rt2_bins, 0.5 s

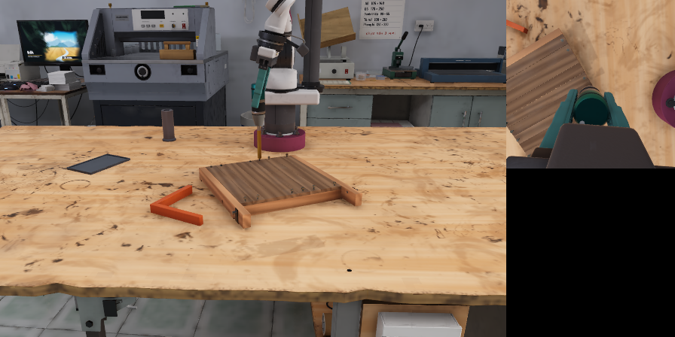R 266 -65 194, -4 -23 -97, -98 17 0, 35. Camera 1349 -32 384, -94 -4 -33, -4 100 -1

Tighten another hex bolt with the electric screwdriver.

0 128 128 124 128 128 128 174
